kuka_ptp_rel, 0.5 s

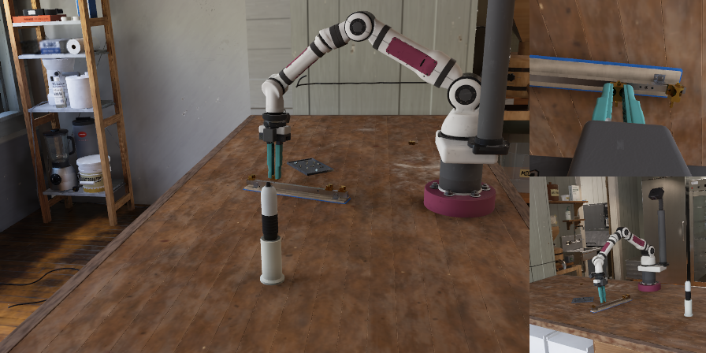R joints 11 53 77 -9 58 -104, 489 -71 50, 2 9 -100, 96 -29 0, 11. Camera 206 1356 516, 20 -93 -31, -98 -20 -4

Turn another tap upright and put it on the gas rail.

PTP_REL {A1 0.07, A2 0.79, A3 0.14, A4 0.43, A5 -1.10, A6 0.12}
GRIP(6.9)
